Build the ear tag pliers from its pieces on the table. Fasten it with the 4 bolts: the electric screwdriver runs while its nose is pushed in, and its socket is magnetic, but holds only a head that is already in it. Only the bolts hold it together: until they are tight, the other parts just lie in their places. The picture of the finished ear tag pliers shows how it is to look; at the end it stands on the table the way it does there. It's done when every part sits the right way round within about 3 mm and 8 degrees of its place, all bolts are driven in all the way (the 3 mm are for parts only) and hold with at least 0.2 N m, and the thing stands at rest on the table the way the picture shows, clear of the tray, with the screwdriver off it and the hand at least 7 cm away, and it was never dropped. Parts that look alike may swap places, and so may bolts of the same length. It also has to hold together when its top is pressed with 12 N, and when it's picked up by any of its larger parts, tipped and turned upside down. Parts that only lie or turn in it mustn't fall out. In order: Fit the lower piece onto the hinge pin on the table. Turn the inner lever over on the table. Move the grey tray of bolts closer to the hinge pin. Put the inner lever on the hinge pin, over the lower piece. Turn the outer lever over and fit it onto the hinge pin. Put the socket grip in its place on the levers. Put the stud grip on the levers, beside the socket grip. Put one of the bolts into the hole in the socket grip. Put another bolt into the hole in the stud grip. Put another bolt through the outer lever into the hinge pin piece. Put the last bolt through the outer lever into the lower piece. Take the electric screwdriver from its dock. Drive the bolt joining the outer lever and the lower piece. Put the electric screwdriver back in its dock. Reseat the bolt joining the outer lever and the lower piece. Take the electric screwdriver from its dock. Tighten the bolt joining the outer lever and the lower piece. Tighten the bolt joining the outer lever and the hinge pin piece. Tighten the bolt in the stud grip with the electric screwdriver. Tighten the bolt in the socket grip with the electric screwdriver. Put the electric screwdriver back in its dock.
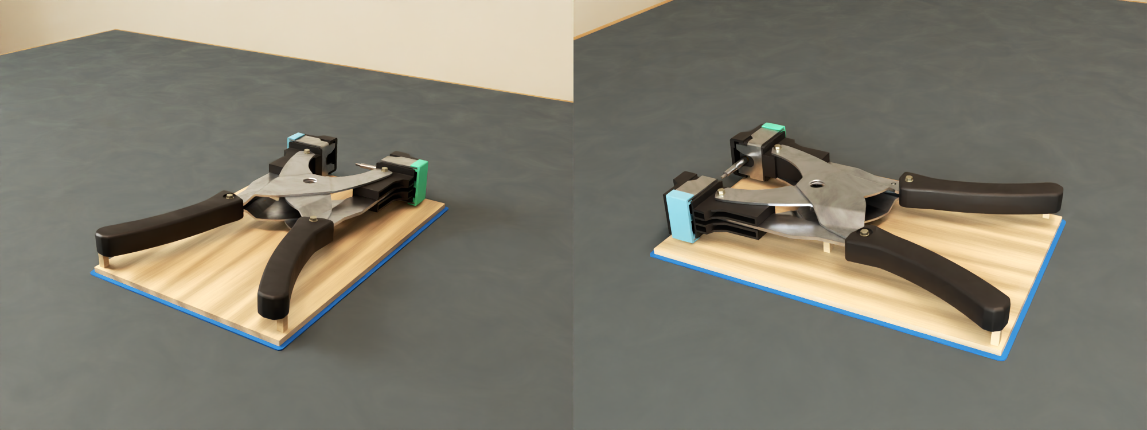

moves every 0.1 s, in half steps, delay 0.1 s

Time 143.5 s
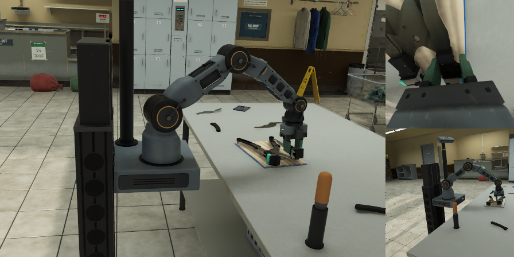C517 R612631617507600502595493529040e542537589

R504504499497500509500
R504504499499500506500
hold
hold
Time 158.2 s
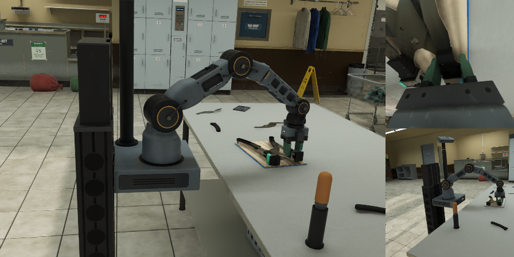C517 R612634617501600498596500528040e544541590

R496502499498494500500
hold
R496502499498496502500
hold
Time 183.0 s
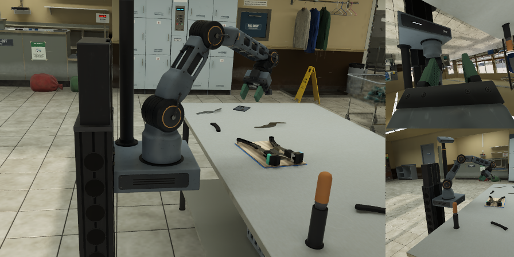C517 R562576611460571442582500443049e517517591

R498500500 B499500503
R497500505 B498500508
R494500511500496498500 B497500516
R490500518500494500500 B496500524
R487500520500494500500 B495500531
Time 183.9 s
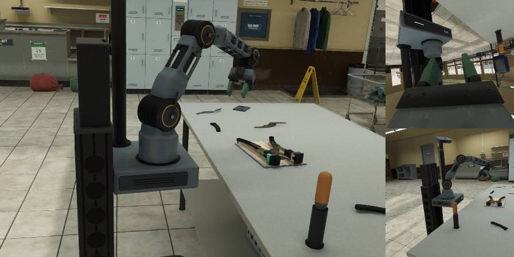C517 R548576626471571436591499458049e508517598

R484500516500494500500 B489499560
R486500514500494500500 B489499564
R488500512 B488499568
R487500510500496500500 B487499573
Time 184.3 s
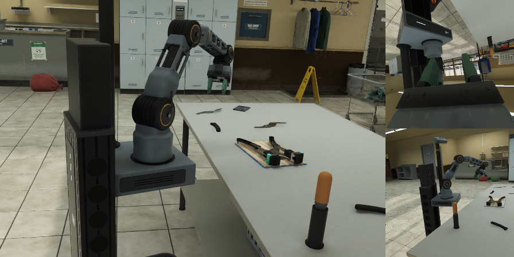C517 R529577641485571431598499478049e496518605

R487500510500496500500 B486499577
R487500508500496500500 B485499580
R489500506500496500500 B485499582
R488498504 B485499585
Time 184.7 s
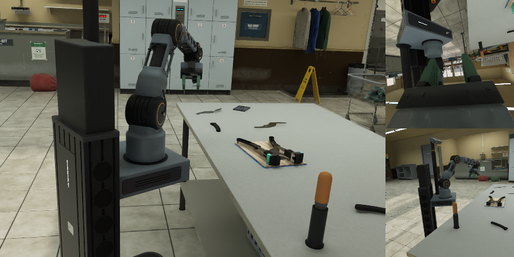C517 R505577651500571430600499500049e479518609

R490500503500498500500 B484499587
R492500503500498500500 B484499588
R494500501500498500500 B484498590
R496500501500498500500 B484498590
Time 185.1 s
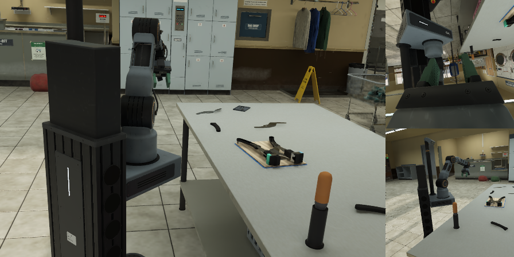C517 R470577657521571433596499529049e460518609

B484498588
R504500499 B484498586
R506500499500502500500 B485498585
R506498499 B485498582
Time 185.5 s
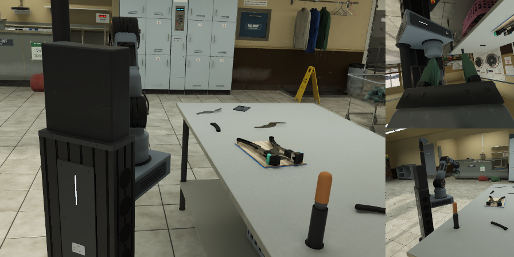C517 R442577653537571440586499551049e441518603

R508498501 B485498580
R508500501500502500500 B486499577
R510500502 B487499573
R513500504500504500500 B488499570
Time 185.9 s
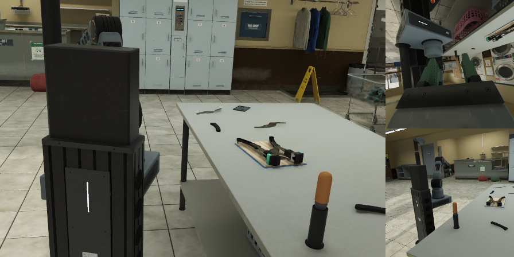C517 R414576641551571451570499571049e427518594

R513500504 B488499566
R513500504500504500500 B489499560
R515500508500504500500 B490499555
R517500508500506500500 B492499550
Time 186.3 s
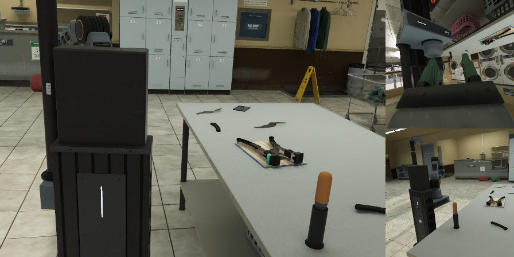C517 R397577629558571460557499582049e418518585

R518500510 B493499544
R518500511500506500500 B493499537
R520500511500506500500 B494499531
R520500511500506500500 B496499525
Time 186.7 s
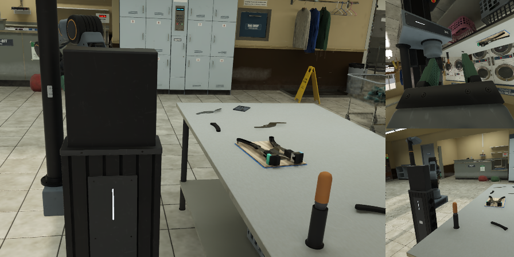C517 R389576621562571466549499587049e413518579

R520500513500506500500 B497499518
R520500513500506500500 B498499511
R520500511500506500500
R520500513500506500500
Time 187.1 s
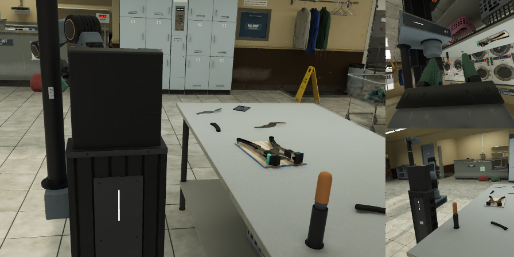C517 R388577619562571467548499588049e413517577

R514500510
R509498505500502500500
hold
R502500502
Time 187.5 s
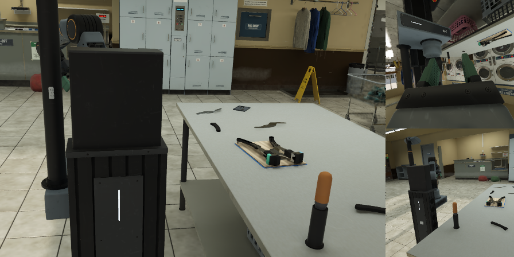C517 R391576621561571465551499586049e414517578

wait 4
B500500500
hold
hold
hold
B504500500
B516500502
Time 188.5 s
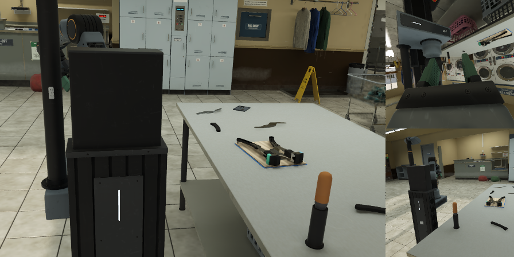C517 R392576621561571464551499586049e414517578

R498500500 B532500505
R492502501500498500500 B545501511
R487502496500496500500 B549501513
R489500496 B544501511
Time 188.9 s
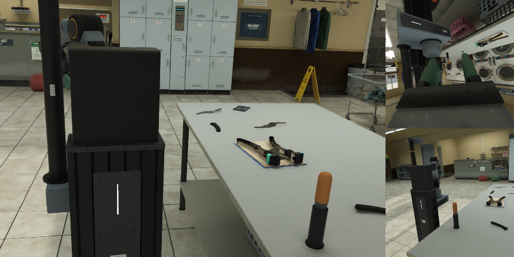C517 R389576632561571465551499586049e412517589

R498500498 B531501508
R504498497 B515501507
R506498499500502500500 B508501504
R508498501 B511501500
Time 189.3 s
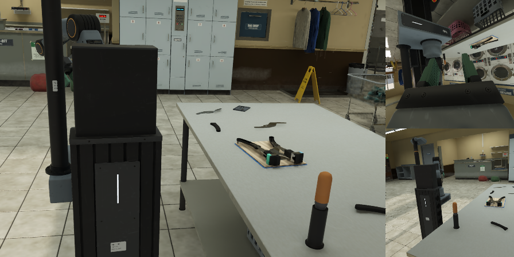C517 R382577644562571467548499588049e407517601

R509502509500502500500 B521501498
R507502507500502500500 B530501499
R503500504 B538501500
B546501500
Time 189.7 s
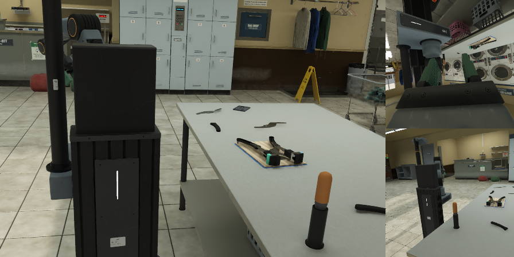C517 R382577652562571466549499587049e405517609

R498500502 B553501500
B559501499
B564501499
B568501498
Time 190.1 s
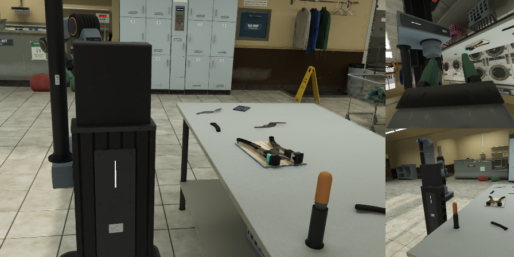C517 R377576669562571466549499587049e400517630

B571501498
R502500502 B573501498
B574500498
B573500498
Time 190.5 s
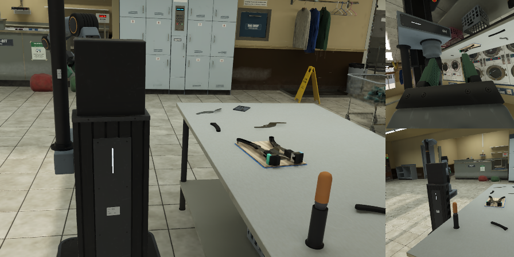C517 R368577701562571466549499587049e392517658

B571500499
B568500500
R500500498 B564500500
B559500500
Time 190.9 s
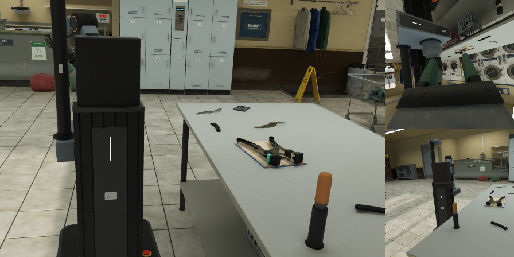C517 R361576730562571466549499587049e384517687

B553500500
B545500500
B537500500
B529500500
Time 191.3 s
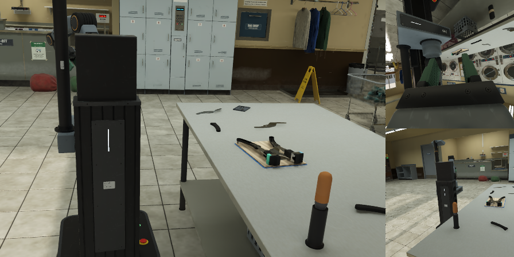C517 R356577749562571466550499587049e379517708

B521500500
B512500500
hold
hold
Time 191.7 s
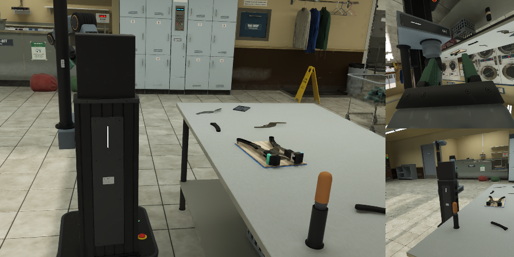C517 R353577761562571466550499587049e376517717

hold
R498500500
hold
R500500500
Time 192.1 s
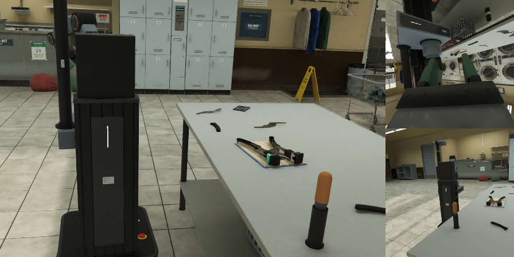C517 R353577761562571466550499587049e376517717

hold
hold
hold
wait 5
B507500500
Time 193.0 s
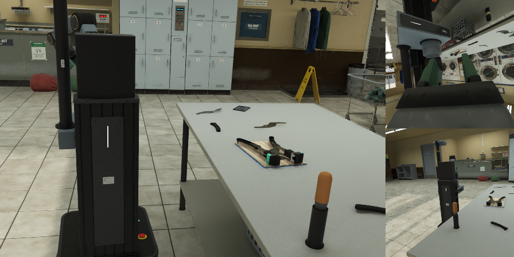C517 R353577760562571466549499587049e376517717

B518500500
B524500500
B518500499
R502498500 B507500497
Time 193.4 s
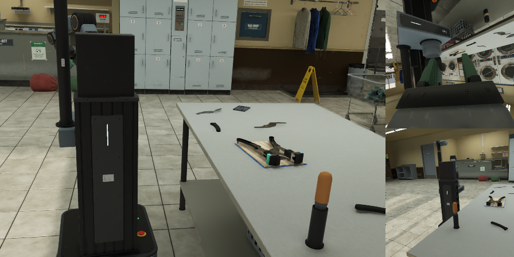C517 R350577768562571466549499587049e374517723

R506498499 B503500494
R509500505500502500500 B504500487
R514502510500506500500 B507500480
R520500511500508500500 B509500472
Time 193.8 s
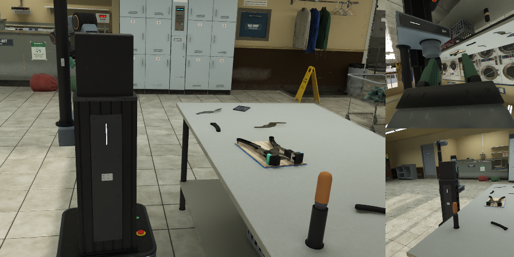C517 R352577770561571465551499586049e375517726

R522500511500506500500 B512500465
R522500511500506500500 B515499459
R522500509500506500500 B517499453
R522500509500506500500 B519499447
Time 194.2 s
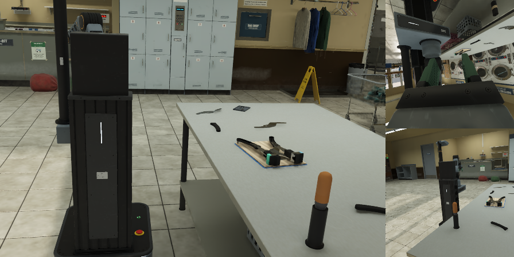C517 R367577783554571455565499576049e380517735

R519500507500506500500 B520499442
R519500507500506500500 B522499437
R517500506500504500500 B524498432
R517500504500504500500 B526498427
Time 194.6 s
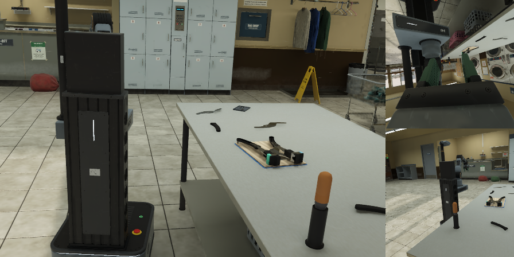C517 R385577796545571446578499563049e391517747

R517500504500506500500 B527498424
R514500500 B528498422
R512500498500502500500 B530498418
R512500498500502500500 B531497415
